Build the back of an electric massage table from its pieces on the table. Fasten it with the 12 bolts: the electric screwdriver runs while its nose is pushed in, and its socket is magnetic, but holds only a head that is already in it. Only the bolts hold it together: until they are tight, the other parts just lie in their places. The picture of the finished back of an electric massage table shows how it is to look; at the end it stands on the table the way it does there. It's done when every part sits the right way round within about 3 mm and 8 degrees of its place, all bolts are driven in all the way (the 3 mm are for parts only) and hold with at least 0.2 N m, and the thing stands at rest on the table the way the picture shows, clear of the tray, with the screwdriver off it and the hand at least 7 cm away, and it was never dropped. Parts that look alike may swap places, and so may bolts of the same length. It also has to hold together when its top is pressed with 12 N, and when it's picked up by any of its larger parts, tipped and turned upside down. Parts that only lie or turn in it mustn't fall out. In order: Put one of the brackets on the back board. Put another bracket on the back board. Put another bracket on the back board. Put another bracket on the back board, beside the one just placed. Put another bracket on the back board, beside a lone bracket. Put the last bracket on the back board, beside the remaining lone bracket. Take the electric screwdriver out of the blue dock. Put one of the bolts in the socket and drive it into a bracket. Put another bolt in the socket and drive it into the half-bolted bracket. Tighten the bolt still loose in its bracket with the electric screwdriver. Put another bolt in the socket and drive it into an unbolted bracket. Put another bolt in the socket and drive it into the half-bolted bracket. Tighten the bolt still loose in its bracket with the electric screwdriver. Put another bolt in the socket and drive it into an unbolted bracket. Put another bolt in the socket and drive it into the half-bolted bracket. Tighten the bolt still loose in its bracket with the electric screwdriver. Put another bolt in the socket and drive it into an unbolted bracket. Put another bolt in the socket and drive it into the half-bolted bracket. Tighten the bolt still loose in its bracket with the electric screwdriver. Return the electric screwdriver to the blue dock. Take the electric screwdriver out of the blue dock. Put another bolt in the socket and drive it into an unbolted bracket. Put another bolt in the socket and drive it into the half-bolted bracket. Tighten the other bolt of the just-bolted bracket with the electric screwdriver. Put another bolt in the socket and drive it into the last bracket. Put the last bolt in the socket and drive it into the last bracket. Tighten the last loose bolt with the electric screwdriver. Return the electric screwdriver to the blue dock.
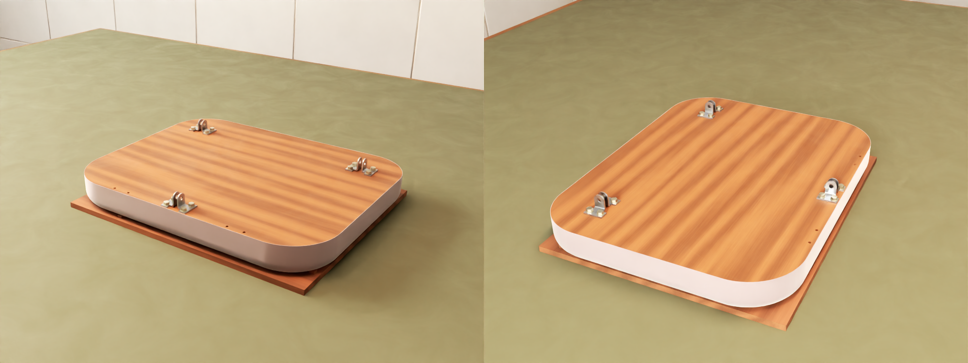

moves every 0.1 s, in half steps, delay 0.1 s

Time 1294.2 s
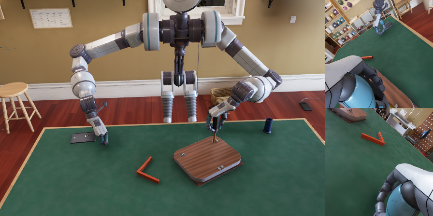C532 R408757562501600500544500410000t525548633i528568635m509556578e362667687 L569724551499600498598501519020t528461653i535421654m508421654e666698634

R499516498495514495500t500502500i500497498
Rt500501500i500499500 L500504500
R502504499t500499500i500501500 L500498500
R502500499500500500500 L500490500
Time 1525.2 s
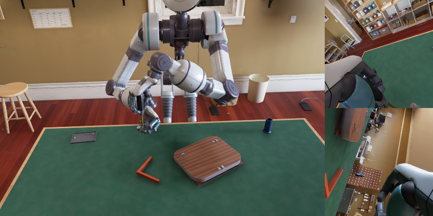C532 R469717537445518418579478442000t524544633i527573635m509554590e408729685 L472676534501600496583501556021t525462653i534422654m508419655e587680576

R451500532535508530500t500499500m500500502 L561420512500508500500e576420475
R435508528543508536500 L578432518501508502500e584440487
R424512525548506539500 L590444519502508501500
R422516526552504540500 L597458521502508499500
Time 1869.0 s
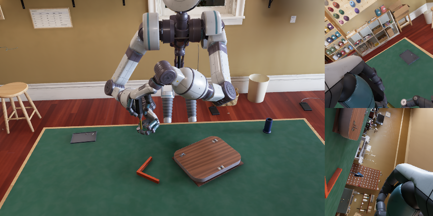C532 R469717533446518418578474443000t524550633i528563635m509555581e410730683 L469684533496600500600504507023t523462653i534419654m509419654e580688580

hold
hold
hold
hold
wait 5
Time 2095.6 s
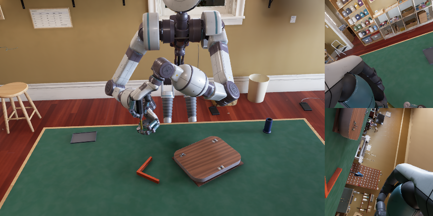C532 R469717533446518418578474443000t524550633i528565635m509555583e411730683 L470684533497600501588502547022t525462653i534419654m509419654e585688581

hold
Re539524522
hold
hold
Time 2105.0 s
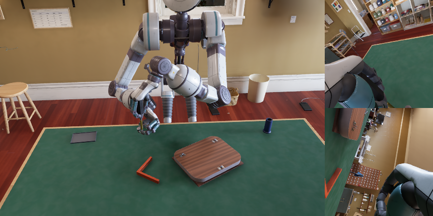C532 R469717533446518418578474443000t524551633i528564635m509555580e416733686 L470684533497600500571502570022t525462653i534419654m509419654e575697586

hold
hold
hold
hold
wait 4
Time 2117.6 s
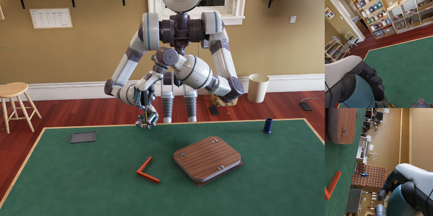C532 R466709539448540424571471436002t524542633i527575635m509555592e406727681 L480668531498600499581502558022t525462653i534419654m509419654e595675575

R426434510546514454500 L598474486502522501500
R417434508547518452500 L600502487502524501500
R413438507547520452500 L596526486502524501500
R412440505547522454500e460450436 L592548487502524499500
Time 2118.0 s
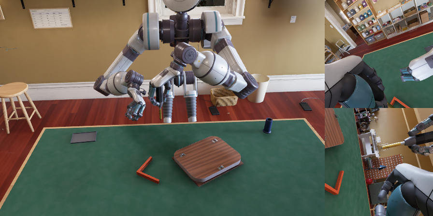C532 R452700542458571444557472422002t524542633i527575635m509555593e395718672 L497666529497600500589502546022t525462653i534419654m509419654e607674577

R410442504547524454500 L584562487502524499500
R405446503549524453500 L574576490502522499500
R405452503546522456500 L562586491500522500500e552536540
R412462503541522460500 L552594492500522500500
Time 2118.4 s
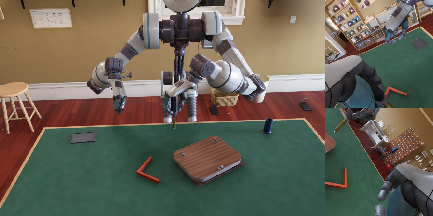C532 R435690545480595476537485408003t524542633i527575635m509555593e388708661 L514680527497600501595502531022t525462653i534419654m509419654e621681584

R426474504535518468500 L540598493502524499500
R447486502525514477500 L530600496502524499500
R467496501515508486500 L522594496500522500500
R485500500507504494500 L515584496500518500500
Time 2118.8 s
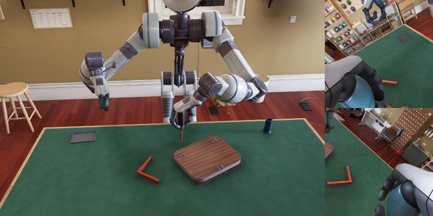C532 R422686546500600499524499403003t524542633i527575635m509555593e384702655 L522703525497600501599502513022t525462653i534419654m509419654e627691593

R496498501 L509570495499514498500
L505550496500510500500
L504530499500508500500
L502512499
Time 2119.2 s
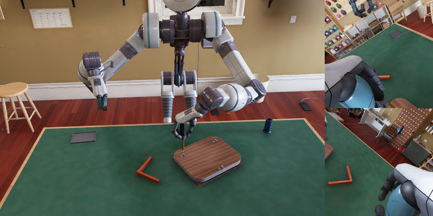C532 R422685546500600500524500403003t524542633i527575635m509555593e384702654 L523715525498600502600502505022t525462653i534419654m509419654e627695595

hold
hold
hold
hold
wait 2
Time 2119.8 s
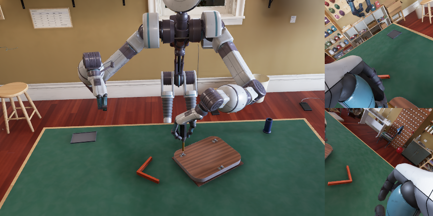C532 R422685546500600500524500403003t524542633i527575635m509555593e384702654 L523715524498600501600502504022t525461653i534419654m509419654e627695595

hold
hold
hold
hold
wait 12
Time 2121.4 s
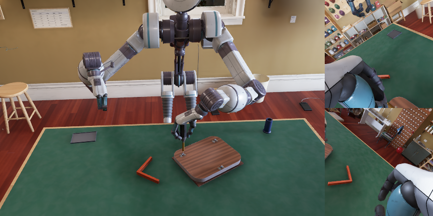C532 R422685546500600500524500403003t524542633i527575635m509555593e384702654 L523715524498600501600502504022t525461653i534419654m509419654e627695595

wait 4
L501498502t500475491
L501500504
L502504508
L503508510
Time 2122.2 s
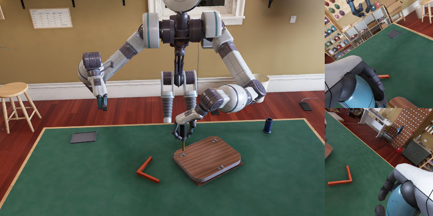C532 R422685546500600500524500403003t524542633i527575635m509555593e384702654 L523716525498600501600502504022t525462653i534419654m509419654e627695596

L503512512
L503514510
L502512508
L501510504
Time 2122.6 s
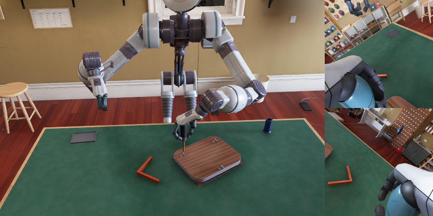C532 R422685546500600500524500403003t524542633i527575635m509555593e384702654 L524718527498600501600502504022t525462653i534419654m509419654e628696597

L501506502
hold
L500500500
hold
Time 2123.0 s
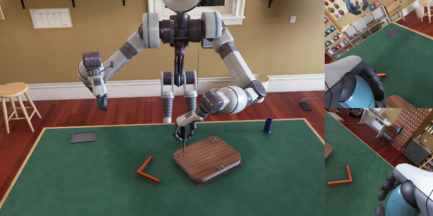C532 R422685546500600500524500403003t524542633i527575635m509555593e384702654 L524720527498600501600502504022t525462653i534419654m509419654e629697598

hold
hold
hold
Le489514505
hold
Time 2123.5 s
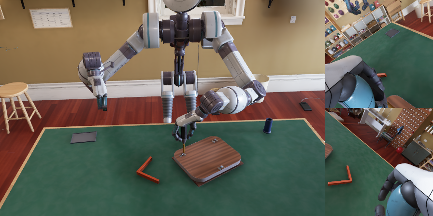C532 R422685546500600500524500403003t524542633i527575635m509555593e384702654 L524720527498600501600502504022t525462653i534419654m509419654e629697598

hold
hold
hold
hold
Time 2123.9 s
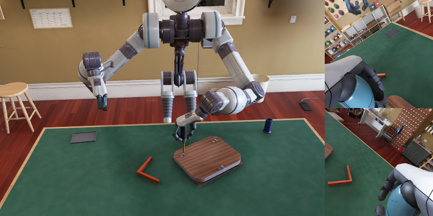C532 R422685546500600500524500403003t524542633i527575635m509555593e384702654 L524720527498600501600502504022t525462653i534419654m509419654e627699599

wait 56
L500500500
hold
L501500502
hold
L500500500
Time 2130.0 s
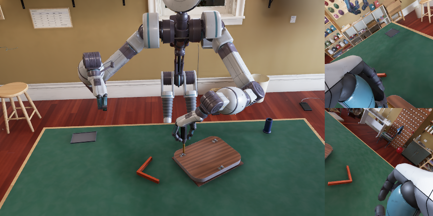C532 R422685546500600500524500403003t524542633i527575635m509555593e384702654 L524720527498600501600502504022t525462653i534419654m509419654e627699599

hold
L500500500
L500500500
hold
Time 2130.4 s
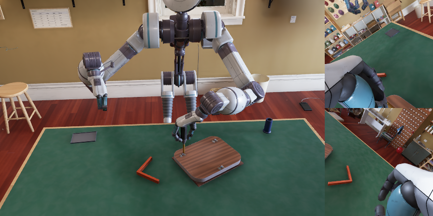C532 R422685546500600500524500403003t524542633i527575635m509555593e384702654 L524721527498600501600502504022t525462653i534419654m509419654e627699599

L500500500
hold
hold
hold
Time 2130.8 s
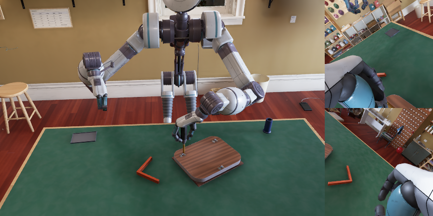C532 R422685546500600500524500403003t524542633i527575635m509555593e384702654 L524721527498600501600502504022t525462653i534419654m509419654e627700599

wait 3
Le486518508
hold
hold
L500498500
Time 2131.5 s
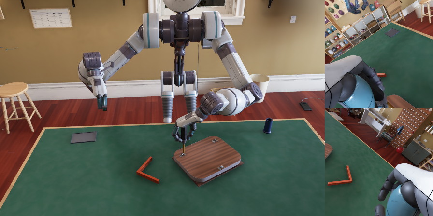C532 R422685546500600500524500403003t524542633i527575635m509555593e384702654 L524721527498600501600502504022t525462653i534419654m509419654e625702600

hold
hold
hold
hold
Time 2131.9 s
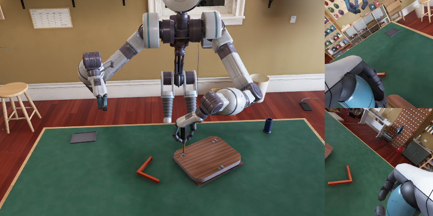C532 R422685546500600500524500403003t524542633i527575635m509555593e384702654 L524721527498600501600502504022t525462653i534419654m509419654e625702600

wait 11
L500500500
L500502500
L500506500
L500508500
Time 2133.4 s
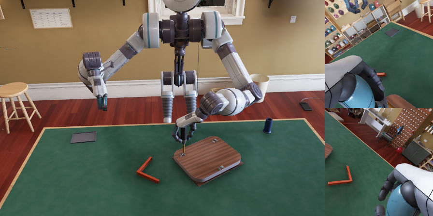C532 R422685546500600500524499403003t524542633i527575635m509555593e384702654 L524722527498600501600502504022t525462653i534419654m509419654e625702600

L500510500
L500510500
hold
L500508500
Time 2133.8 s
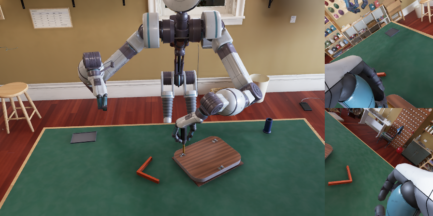C532 R422685547500600500524499403003t524542633i527575635m509555593e384702654 L524722527498600501600502504022t525462653i534419654m509419654e625702600

hold
L501508502
hold
hold
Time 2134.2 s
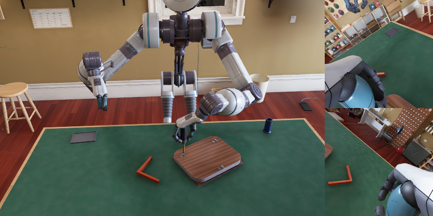C532 R422685547500600500524500403003t524542633i527575635m509555593e384702654 L524723527498600501600502504022t525462653i534419654m509419654e625702600

L498508501
L498508499
L499508498
L501508498
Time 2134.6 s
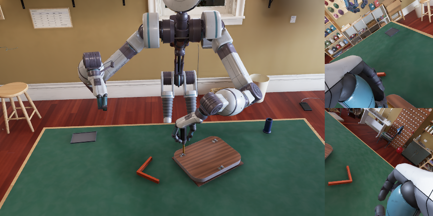C532 R422685547500600500524499403003t524542633i527575635m509555593e384702654 L524723527498600501600502504022t525462653i534419654m509420654e625702600

hold
L502508499
L502508501
hold
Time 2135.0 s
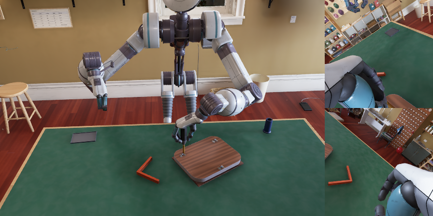C532 R422685547500600500524499403003t524542633i527575635m509555593e384702654 L524723527498600501600502504022t525462653i534419654m509419654e625702600

L501510502
hold
hold
L500508500
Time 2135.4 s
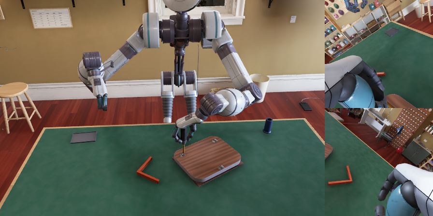C532 R422685547500600500524499403003t524542633i527575635m509555593e384702654 L524723527498600501600502504022t525462653i534419654m509419654e625703601

hold
hold
L499510498
hold
